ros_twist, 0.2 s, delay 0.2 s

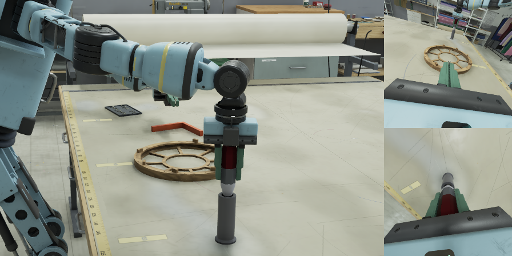R 431 -722 157, 0 0 -100, 97 -26 0, 32. L 495 58 122, -1 -99 -14, -100 1 0, 2. Base. Camera 29 -1913 620, 25 93 -28, 97 -25 2

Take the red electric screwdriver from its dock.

right_twist: {linear: {x: -0.001, y: -0.003, z: 0.181}, angular: {x: 0.00, y: 0.00, z: 0.00}}
right_gripper: {position: 0.000}
left_twist: {linear: {x: 0.000, y: 0.000, z: 0.000}, angular: {x: 0.00, y: 0.00, z: 0.00}}
left_gripper: {position: 0.000}
cmd_vel: {linear: {x: 0.000, y: 0.000}, angular: {z: 0.00}}
